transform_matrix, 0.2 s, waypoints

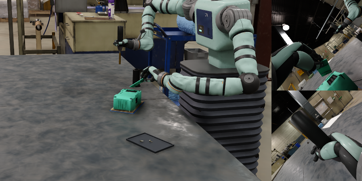R 494 -251 226, 70 71 3, 72 -70 -3, 0, tips 12 50 96, 18 37 102, 3 26 98. L 437 135 128, 42 -70 -57, -30 49 -82, 0, tips 14 -33 104, 21 -42 106, 5 -43 105. Base. Camera 914 1816 566, -24 -93 -27, -97 24 3
right matrix: 0.002 0.715 0.699 0.494 -0.045 -0.698 0.715 -0.251 0.999 -0.033 0.031 0.226; gripper: 0.000; thumb: 0.012 0.050 0.096; index: 0.018 0.037 0.102; middle: 0.003 0.026 0.098
left matrix: -0.856 -0.297 0.423 0.437 -0.517 0.488 -0.703 0.135 0.003 -0.821 -0.571 0.128; gripper: 0.000; thumb: 0.014 -0.033 0.104; index: 0.021 -0.042 0.106; middle: 0.005 -0.043 0.105
base: 0.000 0.000 0.000

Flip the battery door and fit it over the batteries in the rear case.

right matrix: 0.005 0.715 0.699 0.494 -0.040 -0.698 0.715 -0.251 0.999 -0.032 0.025 0.227; thumb: 0.013 0.062 0.090; index: 0.015 0.026 0.095; middle: 0.003 0.023 0.096
left matrix: -0.865 -0.285 0.413 0.439 -0.502 0.499 -0.706 0.135 -0.005 -0.818 -0.575 0.112; thumb: 0.015 -0.044 0.101; index: 0.019 -0.036 0.103; middle: 0.005 -0.038 0.103
